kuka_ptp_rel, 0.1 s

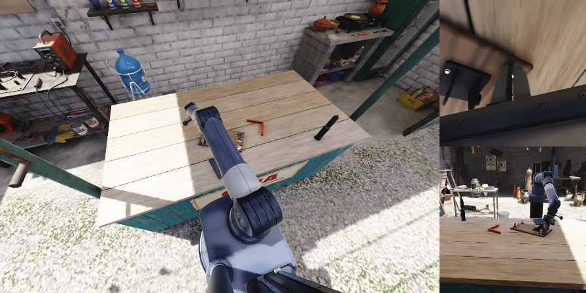R joints -7 89 27 -19 61 85, 733 22 794, 10 -27 -96, 94 35 0, 6. Torso joints 590. Base. Camera 11 132 1604, 54 -18 -82, -31 -95 0

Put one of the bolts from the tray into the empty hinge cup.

PTP_REL {A1 0.04, A2 0.22, A3 -0.28, A4 0.01, A5 0.04, A6 -0.06}
GRIP(0.0)
